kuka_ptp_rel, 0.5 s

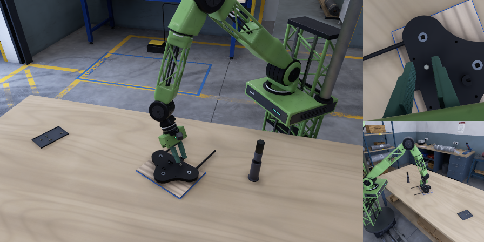R joints -8 47 115 51 36 30, 735 205 59, -16 44 -88, 94 34 0, 27. Torso joints 640. Base. Camera 1120 1028 923, -34 -74 -59, -91 42 0

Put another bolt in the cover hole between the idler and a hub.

PTP_REL {A1 -5.91, A2 -3.44, A3 1.10, A4 -32.04, A5 -12.11, A6 34.83}
